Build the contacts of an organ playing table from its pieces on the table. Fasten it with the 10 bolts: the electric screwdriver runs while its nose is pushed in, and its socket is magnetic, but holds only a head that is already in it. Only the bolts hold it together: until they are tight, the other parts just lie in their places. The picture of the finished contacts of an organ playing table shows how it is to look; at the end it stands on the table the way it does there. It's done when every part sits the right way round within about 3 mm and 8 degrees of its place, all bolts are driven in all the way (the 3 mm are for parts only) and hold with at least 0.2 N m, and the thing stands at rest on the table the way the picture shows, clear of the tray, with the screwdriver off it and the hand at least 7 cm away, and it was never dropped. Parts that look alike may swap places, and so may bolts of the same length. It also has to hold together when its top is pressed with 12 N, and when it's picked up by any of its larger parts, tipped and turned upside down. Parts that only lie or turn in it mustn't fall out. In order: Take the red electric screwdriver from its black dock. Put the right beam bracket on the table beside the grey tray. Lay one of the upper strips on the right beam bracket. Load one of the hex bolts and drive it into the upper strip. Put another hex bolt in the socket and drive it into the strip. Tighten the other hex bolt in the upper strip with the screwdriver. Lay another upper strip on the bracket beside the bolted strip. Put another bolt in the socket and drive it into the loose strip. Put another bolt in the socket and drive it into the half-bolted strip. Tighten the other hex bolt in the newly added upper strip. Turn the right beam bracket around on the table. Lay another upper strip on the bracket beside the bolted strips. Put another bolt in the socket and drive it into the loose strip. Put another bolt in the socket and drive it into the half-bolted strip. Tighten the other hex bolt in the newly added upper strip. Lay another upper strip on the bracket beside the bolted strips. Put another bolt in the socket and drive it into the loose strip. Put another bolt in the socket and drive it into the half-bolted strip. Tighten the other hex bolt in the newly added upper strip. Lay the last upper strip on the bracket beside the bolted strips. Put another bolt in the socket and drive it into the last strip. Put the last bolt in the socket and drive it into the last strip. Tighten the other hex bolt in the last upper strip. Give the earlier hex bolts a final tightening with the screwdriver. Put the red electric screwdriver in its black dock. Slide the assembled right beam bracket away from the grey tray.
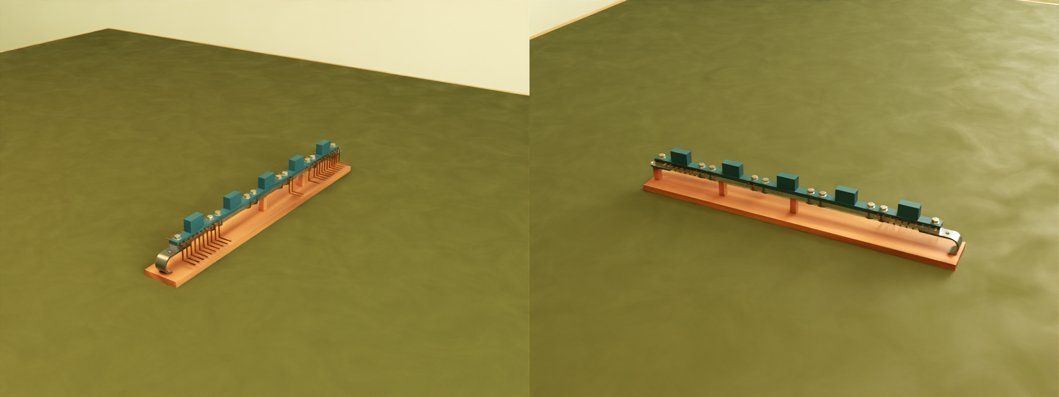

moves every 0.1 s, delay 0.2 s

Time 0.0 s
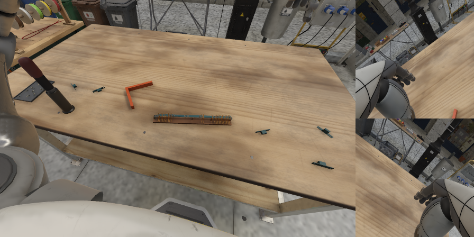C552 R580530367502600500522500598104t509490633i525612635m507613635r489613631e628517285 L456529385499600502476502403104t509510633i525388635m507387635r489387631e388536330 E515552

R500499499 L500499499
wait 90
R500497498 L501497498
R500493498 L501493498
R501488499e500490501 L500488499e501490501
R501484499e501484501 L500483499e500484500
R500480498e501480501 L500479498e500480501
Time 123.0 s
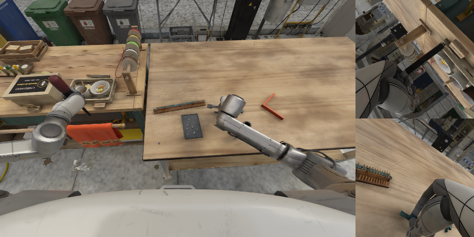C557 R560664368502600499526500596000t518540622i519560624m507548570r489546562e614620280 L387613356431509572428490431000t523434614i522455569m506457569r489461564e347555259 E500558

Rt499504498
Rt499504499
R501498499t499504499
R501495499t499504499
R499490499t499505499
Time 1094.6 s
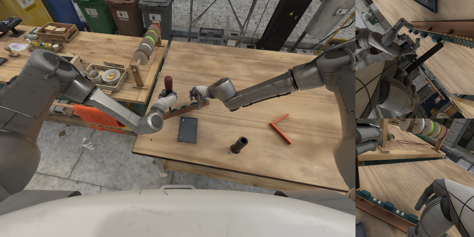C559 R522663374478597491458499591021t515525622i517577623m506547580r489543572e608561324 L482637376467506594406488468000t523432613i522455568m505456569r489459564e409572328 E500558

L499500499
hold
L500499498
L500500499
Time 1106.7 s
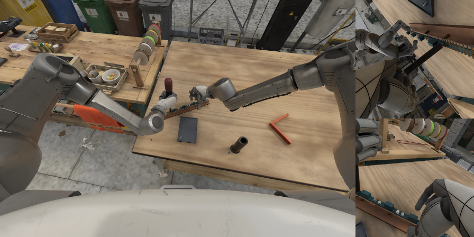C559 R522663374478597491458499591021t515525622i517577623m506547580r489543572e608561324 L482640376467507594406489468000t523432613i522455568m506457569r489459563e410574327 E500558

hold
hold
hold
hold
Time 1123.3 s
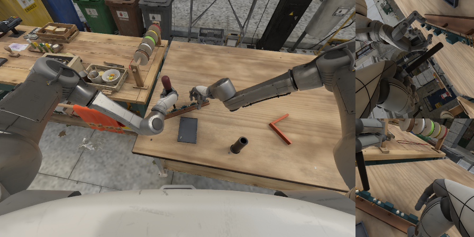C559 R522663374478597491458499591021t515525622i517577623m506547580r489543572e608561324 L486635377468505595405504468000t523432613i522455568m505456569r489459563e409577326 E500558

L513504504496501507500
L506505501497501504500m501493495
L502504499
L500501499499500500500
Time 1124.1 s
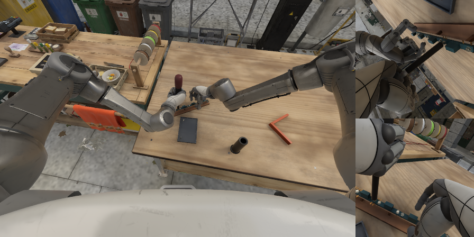C559 R522663374478597491458499591021t515525622i517577623m506547580r489543572e608561324 L493639380468506594406488468000t523432613i522455568m506457569r489459563e418575330 E500558

hold
Lm499493496
hold
hold
Lr499497497
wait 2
Li500500499
hold
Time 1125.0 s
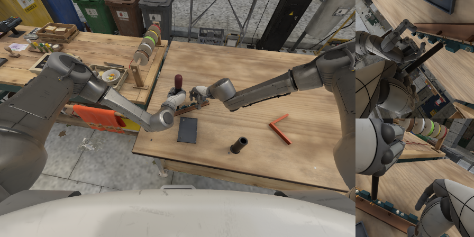C557 R524659380478597490457499590021t515525622i517577623m506547580r489543572e610557330 L495634386467506594406488468000t523432613i522455568m506457569r489459563e420571335 E500558

hold
hold
hold
hold
Lr500496497
hold
Lm500493496
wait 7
Lr499497497
hold
hold
Lm501493495
hold
hold
Lr500497497
Li500500498
Lm499493496
hold
hold
Li499500499
hold
hold
hold
Lm500493495
hold
hold
hold
Li500500499
hold
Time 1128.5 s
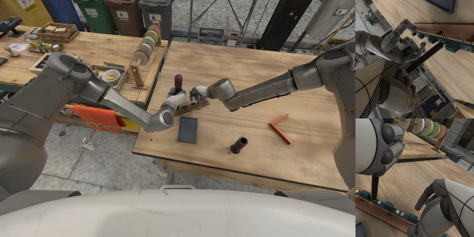C557 R524659380478597490457499590021t515525622i517577623m506547580r489543572e610557330 L495634386467506594406488468000t523432613i522455568m506457569r489459563e420571335 E500558

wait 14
Li500501499
hold
hold
hold
hold
hold
hold
Li500500499
hold
hold
Lm500493496
hold
hold
hold
hold
hold
Lr499497497
hold
L499499499500500499500
L499499500500499499500
L499500500
L500500499
Lr500497497
hold
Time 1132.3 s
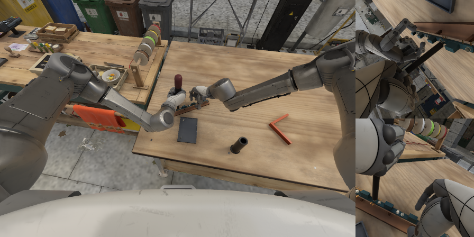C559 R522663374478597491458499591021t515525622i517577623m506547580r489543572e608561324 L493639380467506594406489468000t523432613i522455568m506457569r489459563e418576329 E500558

hold
hold
hold
Li499500499
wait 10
Li500500498
Lm499493495
hold
hold
hold
hold
hold
Li500501499m500493495
hold
hold
hold
Li500500499
Lm500493496
hold
hold
hold
hold
Lm501493496
hold
hold
hold
hold
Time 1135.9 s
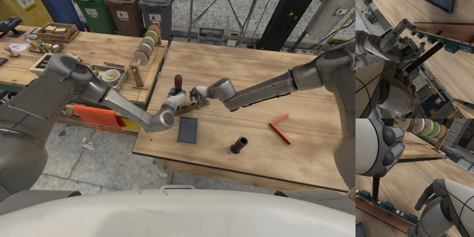C557 R524659380478597490457499590021t515525622i517577623m506547580r489543572e610557330 L495635386466506594406489467000t523432613i522455568m506457569r489459563e420572335 E500558

Lm499493495
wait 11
Li499500499
hold
hold
hold
hold
hold
hold
Li500500499m500493496
hold
hold
hold
hold
hold
hold
hold
hold
hold
hold
Li500500499
hold
hold
hold
hold
hold
Lm500493495
hold
hold
hold
hold
hold
L499499499
L499500498500500499500
hold
L500500499500500500500
hold
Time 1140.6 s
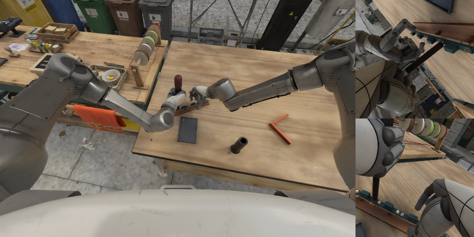C557 R524659380478597490457499590021t515525622i517577623m506547580r489543572e610557330 L494635386466506594406489467000t523432613i522455568m506457569r489459563e420572335 E500558

L499500499
L499501499
hold
L499501499
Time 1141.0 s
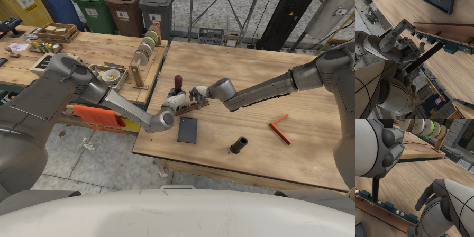C557 R524659380478597491457499590021t515525622i517577623m506547580r489543572e610557331 L495635386466506594406489467000t523432613i522455568m506457569r489459563e420572335 E500558

L499501499
hold
L499501499
L499502499
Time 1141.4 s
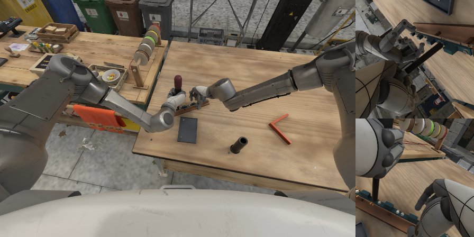C557 R524659380478597490457499590021t515525622i517577623m506547580r489543572e610557331 L494636386466507594406489467000t523432613i522455568m506457569r489459563e420572335 E500558

hold
Li500501499
hold
hold
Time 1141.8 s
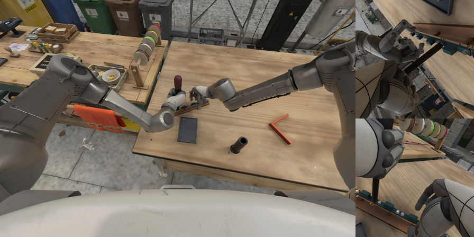C557 R524659380478597490457499590021t515525622i517577623m506547580r489543572e610557331 L494636386466507594406489467000t523432613i522455568m506457569r489459563e420573335 E500558

hold
L500501498
hold
Lm500493496
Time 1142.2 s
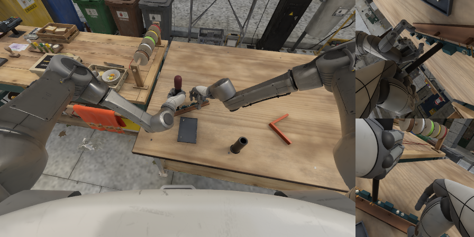C557 R524659380478597490457499590021t515525622i517577623m506547580r489543572e610557331 L494636386466507594406489467000t523432613i522455568m506457569r489459563e420573335 E500558

L499501499r500497497
hold
Li500500498
hold
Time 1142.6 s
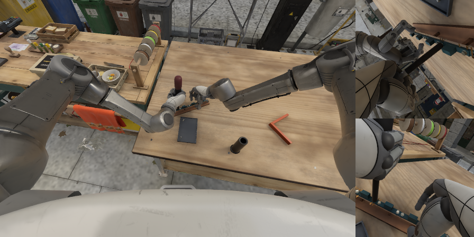C557 R524659380478597490457499590021t515525622i517577623m506547580r489543572e610557331 L494636386466507594406489467000t523432613i522455568m506457569r489459563e420573335 E500558

hold
hold
hold
hold
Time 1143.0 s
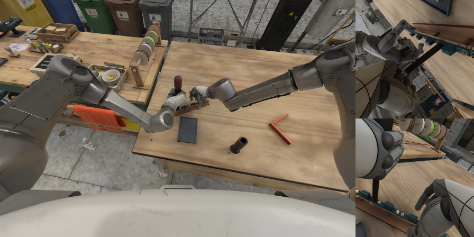C557 R524659380478597490457499590021t515525622i517577623m506547580r489543572e610557331 L494636386466507594406489467000t523432613i522455568m506457569r489459563e420573335 E500558

hold
hold
hold
Li499500499
